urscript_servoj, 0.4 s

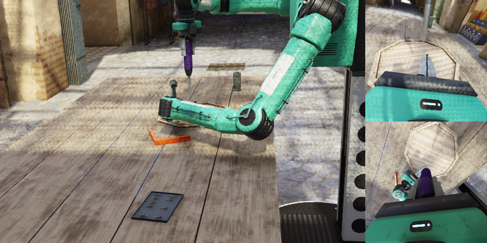R joints 90 25 -83 101 -89 97 -58, 553 -46 282, 1 0 -100, -71 -70 0, 33. L joints 31 20 -42 78 110 -73 95, 546 -16 69, -26 -94 -23, -96 26 0, 2. Torso joints 646. Base. Camera 268 1773 589, 17 -94 -31, -99 -16 -5
servoj([1.5645, 0.4292, -1.4418, 1.7660, -1.5611, 1.6961, -1.0164]) # right
rq_move(178) # right
servoj([0.5466, 0.3486, -0.7406, 1.3673, 1.9195, -1.2654, 1.6646]) # left
rq_move(251) # left
set_torso([0.646])
set_base([0.000, 0.000, 0.0000])

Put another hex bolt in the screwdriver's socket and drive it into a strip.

servoj([1.5562, 0.3910, -1.4481, 1.7612, -1.5709, 1.6869, -0.9843]) # right
rq_move(201) # right
servoj([0.5178, 0.3262, -0.6989, 1.3326, 1.9931, -1.2947, 1.6050]) # left
rq_move(255) # left
